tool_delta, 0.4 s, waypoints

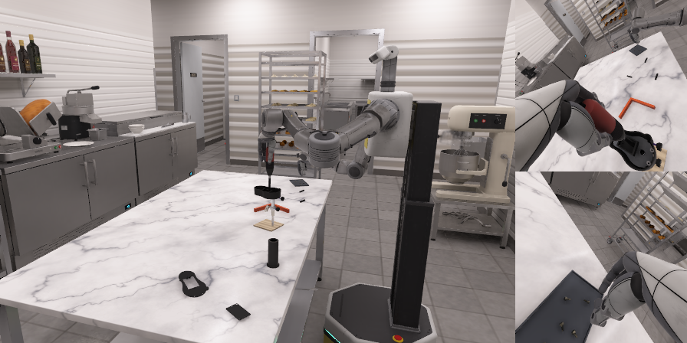R 299 617 2346, 0 100 0, -24 0 97, 3, tips 17 37 122, 19 65 124, 7 47 80, -11 44 72. L 50 345 1581, 1 100 4, 23 4 -97, 26, tips 15 -30 134, 27 -75 136, 7 -70 135, -11 -68 131. Base. Camera 1424, 0 24 97, 100 0 0

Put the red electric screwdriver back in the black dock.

R500500500500500500501t500499500i499500500m500500500r500499500 L500499488500500500485t510460482i495534485m500507498r500500500
